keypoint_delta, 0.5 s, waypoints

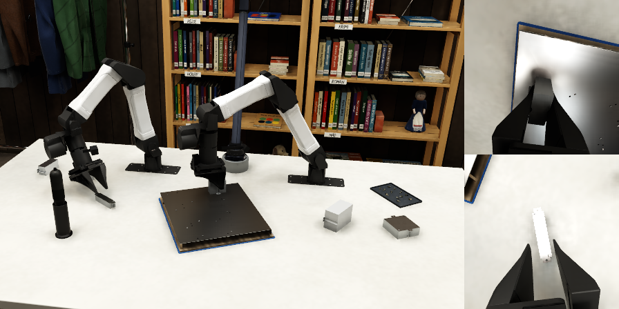R -411 742 1428, 38 86 -34, -68 1 -74, 36. L -25 740 1461, -1 100 1, 30 1 -96, 24. Camera 791, 1 40 92, 100 -2 0

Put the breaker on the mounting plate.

R500500500 L500496501498501509503501490
